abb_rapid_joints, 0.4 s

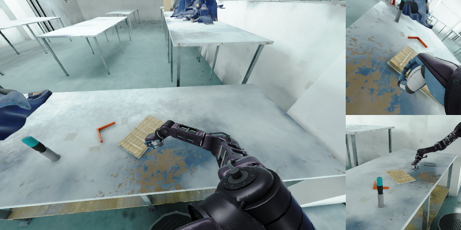R joints 28 41 -44 89 65 -50 -6, 491 -143 66, -13 18 -97, 83 56 0, 0, tips 15 33 90, 16 44 92, 6 37 58, -8 35 52, -18 33 47. Torso joints 729. Base. Head -34 44. Camera 119 -48 694, 59 -40 -70, -56 -83 0
MoveAbsJ [28.5,41.2,-43.6,88.8,65.0,-50.1,-6.1], vmax, fine, tool0;
g_MoveTo 0.0;
Set_thumb [15.1,33.2,90.2];
Set_index [15.8,44.1,91.5];
Set_middle [5.7,36.8,58.5];
Set_ring [-8.0,34.7,52.2];
Set_little [-18.0,33.0,47.5];
Set_torso [729.1];
Set_base [0.0,0.0,0.0];
Set_head [-34.0,44.5];

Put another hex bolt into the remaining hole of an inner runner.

MoveAbsJ [29.0,41.0,-44.5,90.1,60.1,-50.4,-4.1], vmax, fine, tool0;
Set_thumb [14.8,34.4,89.5];
Set_index [16.1,42.4,90.8];
Set_middle [5.7,36.9,58.6];
Set_ring [-8.0,34.8,52.3];
